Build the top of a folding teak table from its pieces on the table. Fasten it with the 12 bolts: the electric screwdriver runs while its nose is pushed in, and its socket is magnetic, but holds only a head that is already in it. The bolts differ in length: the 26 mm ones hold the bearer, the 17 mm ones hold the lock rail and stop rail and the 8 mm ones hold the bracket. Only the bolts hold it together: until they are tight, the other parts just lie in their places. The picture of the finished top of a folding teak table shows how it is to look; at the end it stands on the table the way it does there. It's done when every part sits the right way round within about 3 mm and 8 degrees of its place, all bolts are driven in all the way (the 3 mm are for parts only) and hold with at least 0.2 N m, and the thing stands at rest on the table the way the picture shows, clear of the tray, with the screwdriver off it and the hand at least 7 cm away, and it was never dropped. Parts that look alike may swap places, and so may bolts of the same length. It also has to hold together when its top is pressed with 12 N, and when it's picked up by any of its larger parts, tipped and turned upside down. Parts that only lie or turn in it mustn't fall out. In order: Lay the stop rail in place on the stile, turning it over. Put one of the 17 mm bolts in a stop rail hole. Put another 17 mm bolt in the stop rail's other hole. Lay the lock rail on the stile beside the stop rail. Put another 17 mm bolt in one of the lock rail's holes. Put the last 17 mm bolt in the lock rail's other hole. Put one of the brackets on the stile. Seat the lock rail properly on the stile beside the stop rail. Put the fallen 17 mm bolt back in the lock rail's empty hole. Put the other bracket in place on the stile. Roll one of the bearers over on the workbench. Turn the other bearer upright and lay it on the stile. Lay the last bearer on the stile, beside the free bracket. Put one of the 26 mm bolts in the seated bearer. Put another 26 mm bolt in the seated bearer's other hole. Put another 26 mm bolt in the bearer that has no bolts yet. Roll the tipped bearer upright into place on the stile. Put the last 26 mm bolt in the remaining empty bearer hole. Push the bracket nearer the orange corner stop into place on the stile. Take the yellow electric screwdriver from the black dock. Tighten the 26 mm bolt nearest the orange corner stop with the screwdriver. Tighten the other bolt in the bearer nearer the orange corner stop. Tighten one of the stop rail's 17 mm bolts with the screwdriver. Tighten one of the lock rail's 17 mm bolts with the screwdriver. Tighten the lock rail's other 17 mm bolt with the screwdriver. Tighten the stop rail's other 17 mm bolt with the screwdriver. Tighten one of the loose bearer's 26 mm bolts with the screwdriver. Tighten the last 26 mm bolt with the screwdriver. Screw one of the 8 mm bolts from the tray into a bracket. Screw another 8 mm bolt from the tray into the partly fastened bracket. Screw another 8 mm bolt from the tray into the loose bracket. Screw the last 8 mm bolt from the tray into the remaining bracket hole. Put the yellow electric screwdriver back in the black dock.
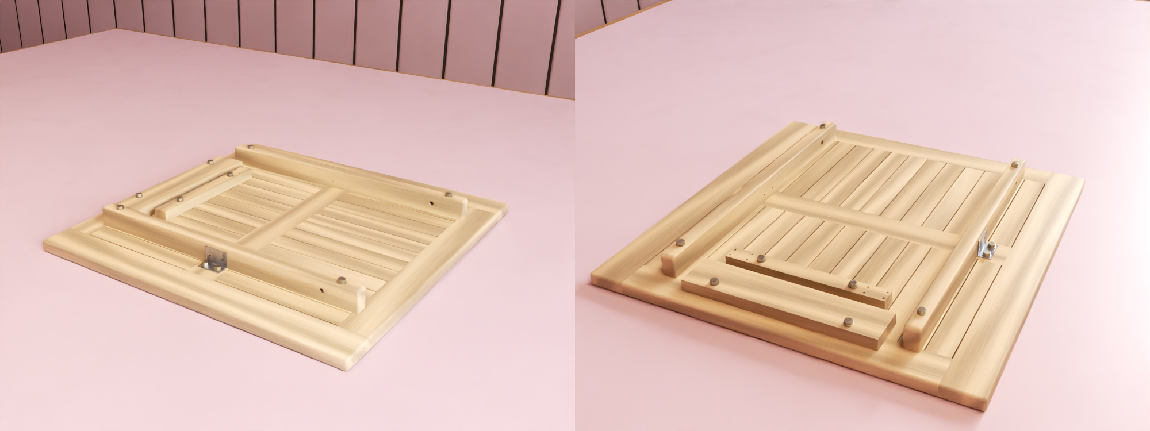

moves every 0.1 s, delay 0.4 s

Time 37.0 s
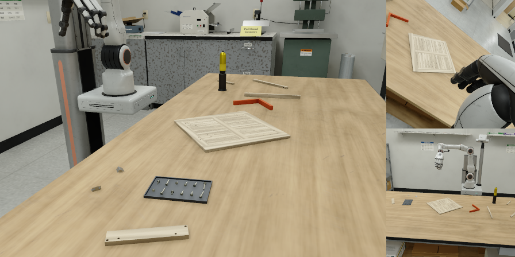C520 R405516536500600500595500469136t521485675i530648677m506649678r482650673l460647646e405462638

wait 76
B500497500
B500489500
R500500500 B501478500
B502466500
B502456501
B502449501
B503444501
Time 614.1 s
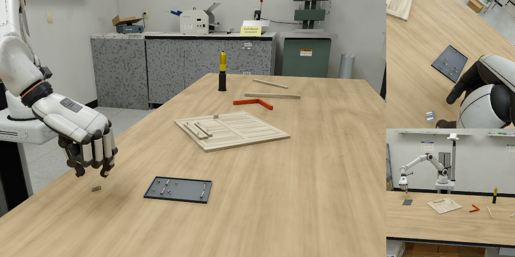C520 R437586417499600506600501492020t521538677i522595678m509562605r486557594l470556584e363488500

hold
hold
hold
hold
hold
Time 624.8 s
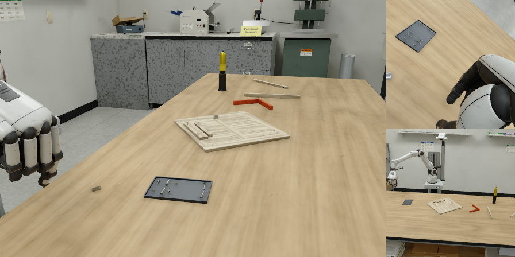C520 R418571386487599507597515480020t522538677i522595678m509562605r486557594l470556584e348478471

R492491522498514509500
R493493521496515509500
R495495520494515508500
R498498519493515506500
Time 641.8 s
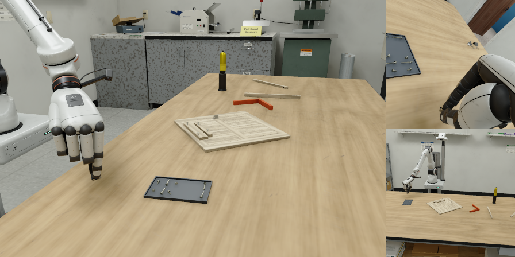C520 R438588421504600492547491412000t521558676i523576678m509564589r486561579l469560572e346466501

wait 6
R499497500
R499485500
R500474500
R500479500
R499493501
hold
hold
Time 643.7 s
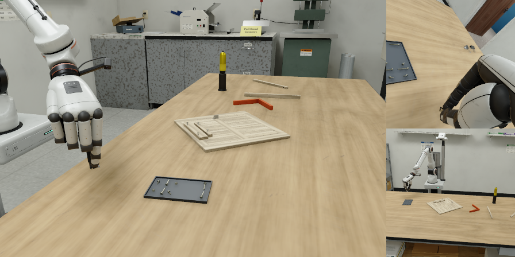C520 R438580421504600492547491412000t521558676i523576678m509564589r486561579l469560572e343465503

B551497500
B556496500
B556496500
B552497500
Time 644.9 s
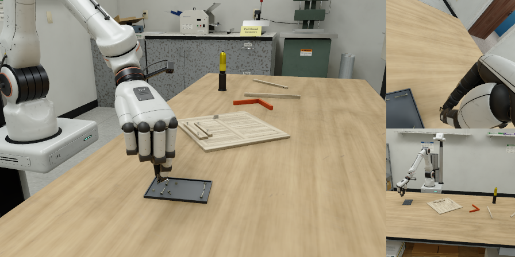C520 R479581405504600493547492412000t521558676i523576678m509564589r486561579l469560572e384465488

hold
hold
hold
hold
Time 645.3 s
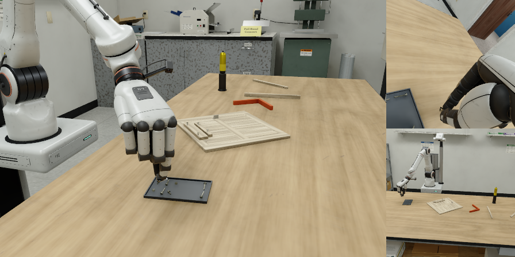C520 R478580405504600492547491412000t521558676i523576678m509564589r486561579l469560572e384465488

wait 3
R502500504
R505500510500501500500
R510500518
R515500525500502500500
R520501532500502500500
R523502537500503500500
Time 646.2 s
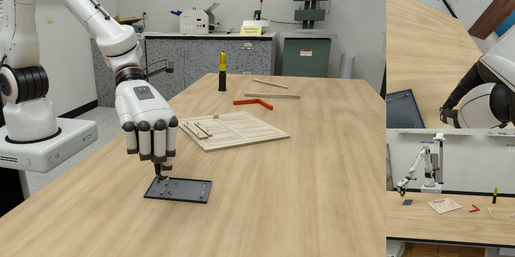C520 R479581406504600492547491412000t521558676i523576678m509564589r486561579l469560572e384465488

R523502539500503500500
R523502540500502500500
R524502540500502500500
R524502539501503500500
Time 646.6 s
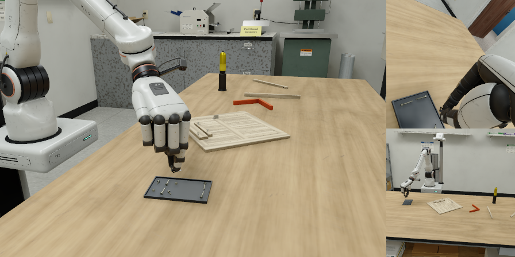C520 R487581418504600492544491411000t521558676i523576678m509564589r486561579l469560572e386465490

R524502539501503500500
R524502540501502500500
R523503540501502500500
R523503540501502500500
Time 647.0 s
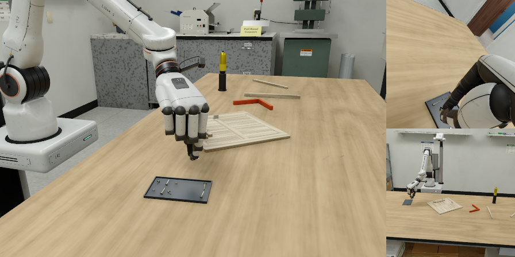C520 R497582435504599491540490409000t521558676i523576678m509564589r486561579l469560572e391466493

R523502539500503500500
R523500539500503500500
R524501540501502500500
R523502538501502500500
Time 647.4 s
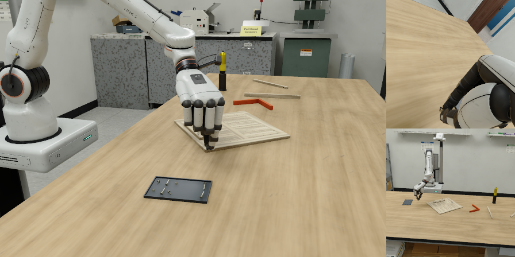C520 R508583453504600491536490407000t521558676i523576678m509564589r486561579l469560572e400469496

R522502537501502500500
R523501539501502500500
R523502539501503499500
R523503538500503499500
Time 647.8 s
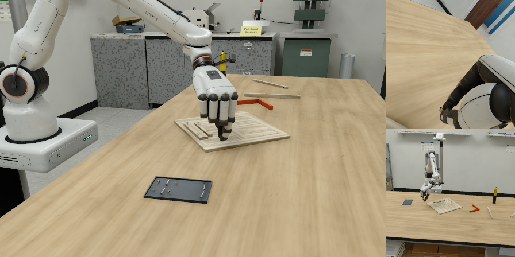C520 R519584470503599490532490406000t521558676i523576678m509564589r486561579l469560572e409474502

R520504533500502500500
R517506528501501500500
R511507518501501499500
R506508512
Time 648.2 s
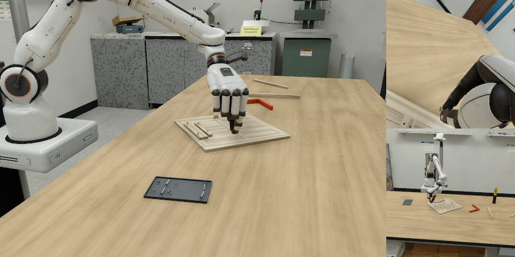C520 R530585487503599490527490404000t521558676i523576678m509564589r486561579l469560572e419481509

R503506505
R500504501t501507498
R499502499
hold
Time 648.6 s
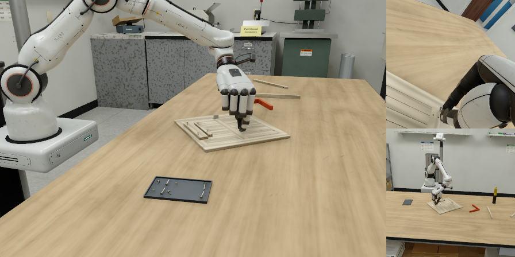C520 R537588498502599490525490404000t521558676i523576678m509564589r486561579l469560572e427489514

hold
hold
hold
hold
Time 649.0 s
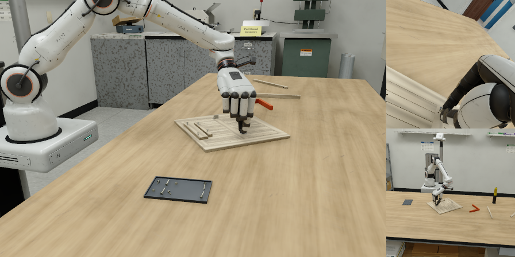C520 R537591499503599490525490404000t521558676i523576678m509564589r486561579l469560572e429490515

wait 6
R499499500
hold
R499501500
R499503500500501500500
R498505500
R499505499
R499503499
hold
hold
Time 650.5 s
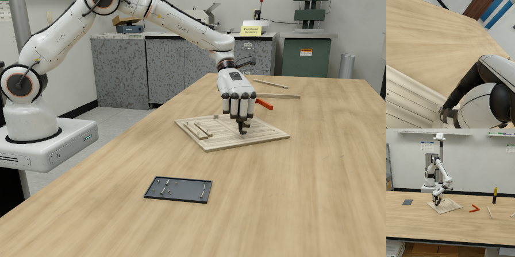C520 R537591499503600490525490404000t521558676i523576678m509564589r486561579l469560572e429491515

hold
hold
hold
R499500500
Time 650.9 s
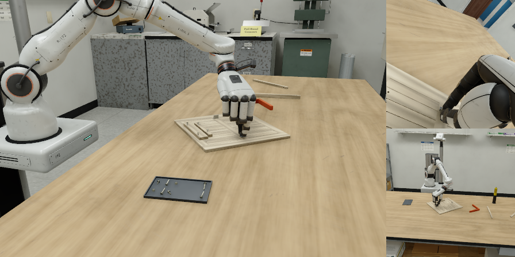C520 R537593499503599490524490403000t521558676i523576678m509564589r486561579l469560572e429492515

hold
R499501499
R498502499
hold
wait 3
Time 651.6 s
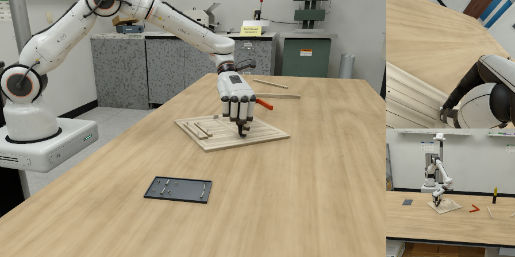C520 R537594500503599490524490403000t521558676i523576678m509564589r486561579l469560572e430492515

hold
hold
hold
Rt500501500i500498500
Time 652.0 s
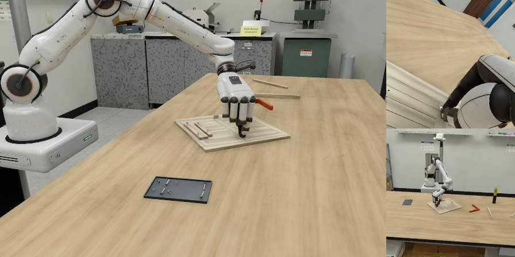C520 R537594499503600490524490403000t522562676i524573677m509564589r486561579l469560572e430492515

Rt500499500i500501500m500500501r500500501l500500501
Rt500498500i500501500
Rt501496500i500503499m500499502r500499502l501499502
Rt500495500i499504500
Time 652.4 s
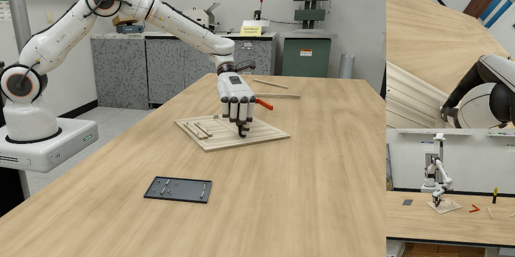C520 R537594499503599490524490403000t522562676i524573677m509564589r486561579l469560572e430492515

R499500500t500491501i499507500m500498506r500498505l501498504
Rt500491501m500499508r500498507l500498506
Rt500490501i500504500m500500509r500497509l500497508
Rt500493501m500500508r500499507l500499506
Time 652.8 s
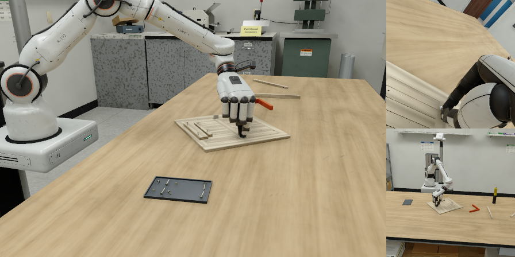C520 R537594499503599490524490403000t521560676i524575678m509564591r486561580l469559573e430492515

Ri500501501m500499506r500499505l500499504
Rt499499501r500500503l500500502
Rt500501500
Rr500500501l501500501
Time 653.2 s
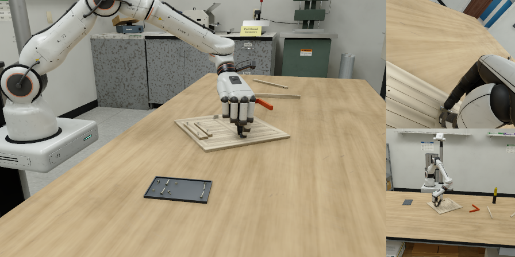C520 R537594500503600490524490403000t522552676i523582678m509562599r486558588l470556580e430492516

hold
Rt500501500
hold
R499498499
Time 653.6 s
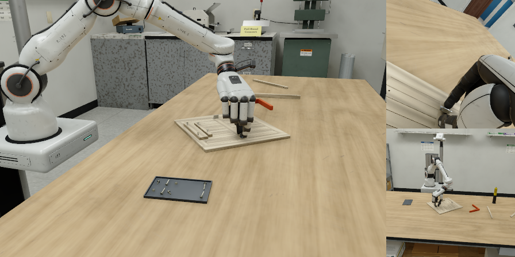C520 R537594500503600491524491403003t521548677i523583679m509561605r486557593l469556584e429491515

R499494499
R499488499499500500500
R499484499
R499481500
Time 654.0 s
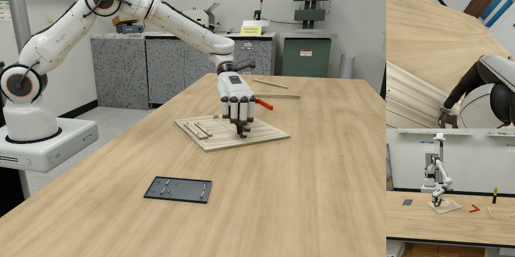C520 R537594500503600491524491403002t521549676i523583679m509561605r486557594l470555584e429491515

R500478500
R499480500
R499489499
hold
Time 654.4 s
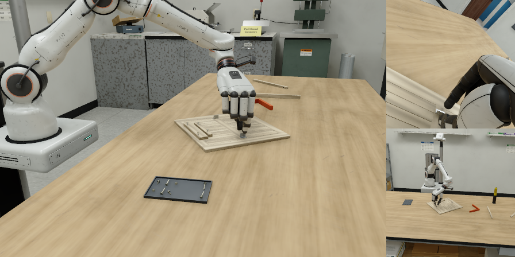C520 R537589499503599490524490403002t521549677i523583679m509561605r486557594l470556584e428490515

hold
hold
hold
hold
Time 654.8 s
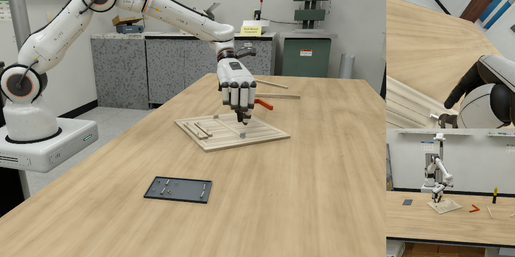C520 R537583499503599490524490404002t521549677i523583679m509561605r486557594l470556584e427488515

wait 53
R499492500
R499479500
R499474500
R499484499
R499496499
hold
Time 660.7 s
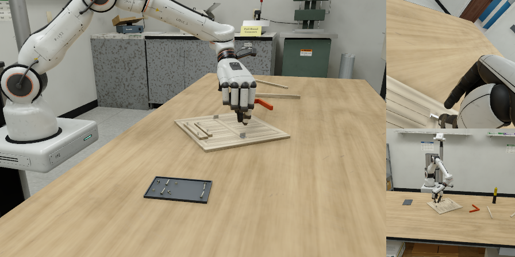C520 R537582499503599490524490403002t521549677i523583679m509561605r486557594l470556584e426488515

hold
hold
hold
hold
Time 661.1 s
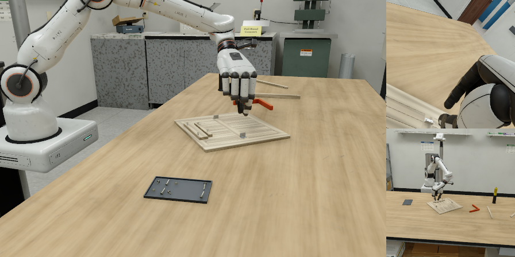C520 R537576499503599490524490404002t521549677i523583679m509561605r486557594l470556584e425487514

B500501500
B500508500
B500521500
B500536500
B500547500
B500555500
B500558500
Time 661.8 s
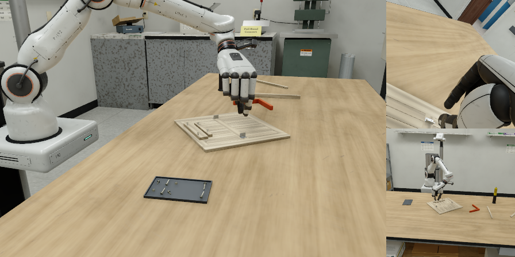C520 R537576500503599490524490403002t521549677i523583679m509561605r486557594l470556584e425487516

B501556500
B501550500
B500540500
B500528500
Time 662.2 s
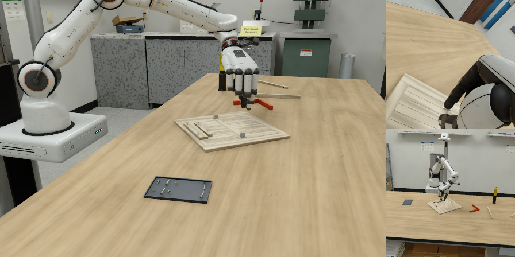C520 R543576519503599490524490403002t521549677i523583679m509561605r486557594l470556584e431487534

B500514500
hold
hold
hold
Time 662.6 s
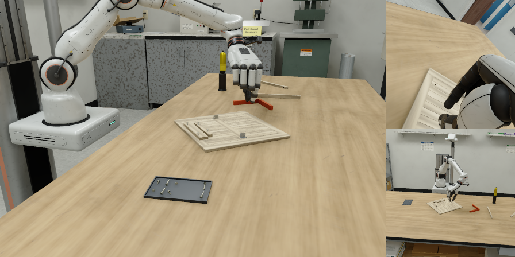C520 R550576540502599490524489404002t521549677i523583679m509561605r486557594l470556584e438487555

hold
hold
hold
hold
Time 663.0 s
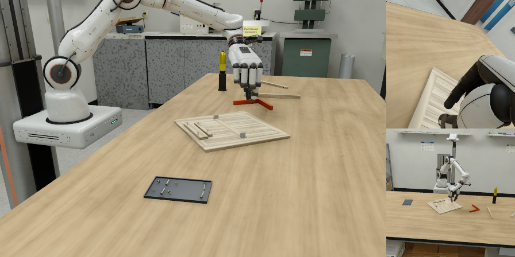C520 R551576543503599490524490403002t521549677i523583679m509561605r486557594l470556584e439487558

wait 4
Rt500502499
Rt502507493i500496500
Rt507520468i501491499l499500500
Rt507515451i501489499
Rt506507447i501490499l499500500
Rt502496469i501494499l499500500
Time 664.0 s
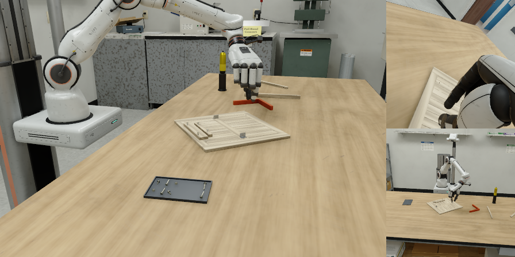C520 R551576543503599490524490403001t521550676i523583679m509561605r486557594l470556584e439487558

Rt501496487
Rt500497497i500498499
Rt500498496i500497499
Ri500496499
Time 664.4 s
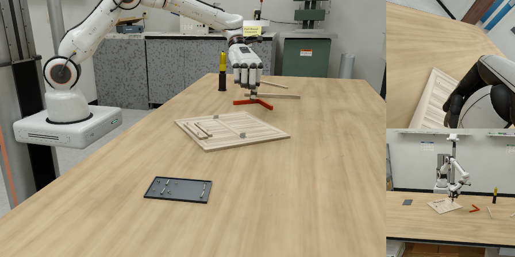C520 R551576543503599490524490404000t529567623i524573678m509561605r486557594l469555584e439487558

Rt500499498i500498500
R499499500
R499499502501498501500
R500499506503496503500
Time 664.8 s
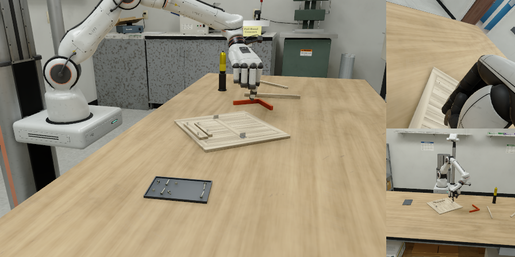C520 R551576543503599490524490403000t530563615i524569677m509561605r486557594l469555584e439487558

R500500509505494506500
R500501512506491508500
R500501516508489509500
R501500518509488509500
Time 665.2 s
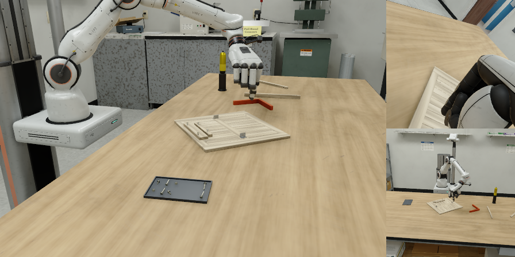C520 R551576544501600491526491404000t530563614i525566676m509561605r486557594l469555584e439487558

R501501518510487509500
R501502519510487508500
R501502520510487507500
R501502520510486506500
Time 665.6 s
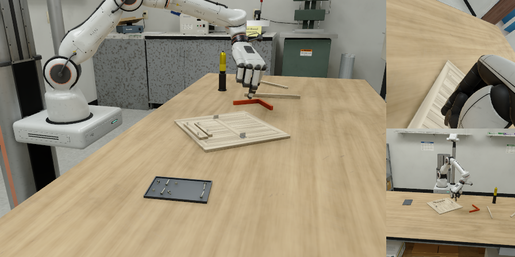C520 R551577551489599500540505408000t530562614i525566676m509561605r486557594l469555584e440488558

R502501520510486506500
R502501520511486505500
R502502521511486504500
R502501520511486503500
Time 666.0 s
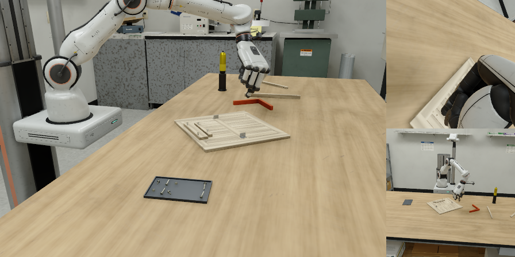C520 R551578561476596510555523420000t530562614i525566676m509561605r486557594l469555584e443491558

R503502521511485503500
R503502521511485502500
R503502521511485500500
R503502521511486499500
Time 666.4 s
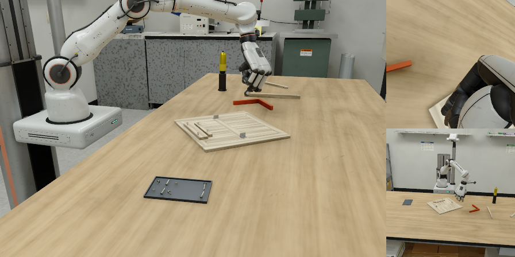C520 R552579569466592517567537436000t530562614i525566676m509561605r486557594l469555584e446494557

R504502521511486499500
R504503522511486498500
R505502522512486497500
R505502521512486496500
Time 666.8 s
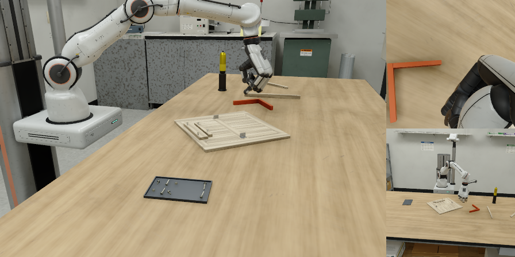C520 R553580580457588522579548463000t530562614i525566676m509561605r486557594l469555584e450498557

R506501521511487494500
R506501521511487493500
R507501521511487493500
R508502520510488492500
